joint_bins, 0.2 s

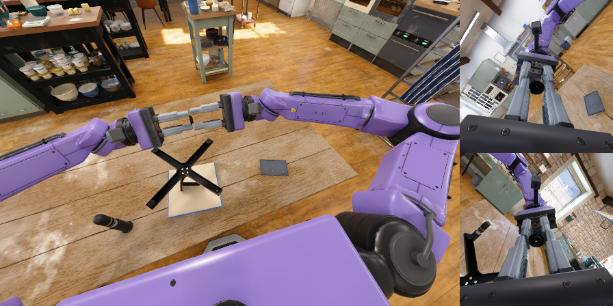R joints 108 62 72 121 25 -38 28, 431 -15 466, 0 100 0, 50 0 87, 31. L joints 110 61 69 121 29 -38 25, 432 12 465, 0 -100 0, -50 0 -87, 23. Torso joints 806. Base. Camera 119 -19 750, 54 -15 -83, -27 -96 0

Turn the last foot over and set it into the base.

130 134 126 129 127 122 132 84 128 128 128 128 128 128 128 0 128 128 128 128
